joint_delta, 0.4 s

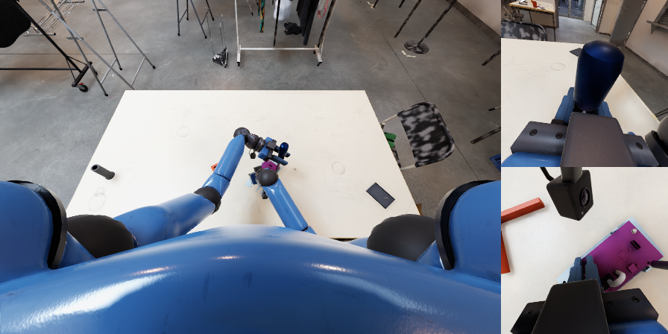R joints -29 -9 107 -4 -68 8, 447 -27 32, 47 19 -86, 37 -93 0, 9. L joints -21 23 68 70 -90 -88, 469 -161 157, -32 -88 -34, -94 34 0, 35. Torso joints 676. Base. Head 0 63. Camera 91 -1 822, 45 0 -89, 0 -100 0

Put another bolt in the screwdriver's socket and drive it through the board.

R501503487501507500501 L503501498500497499465 B500500500 E501500
